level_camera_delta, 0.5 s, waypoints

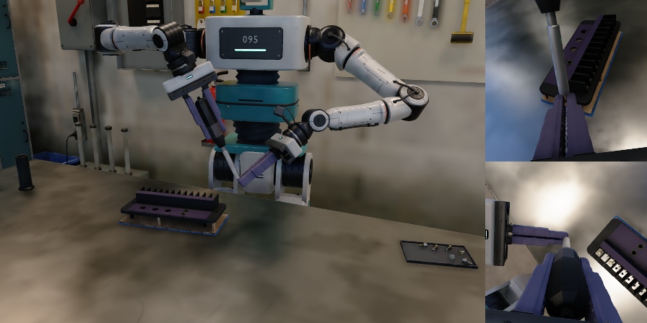R -73 244 1062, 42 91 1, -88 40 -26, 33. L 2 381 1063, -77 58 -27, -26 11 96, 4. Base. Camera 495, 0 29 96, 100 0 0

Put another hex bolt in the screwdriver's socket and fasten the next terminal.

R500500500500500500467 L500500500500500500511 B500500500
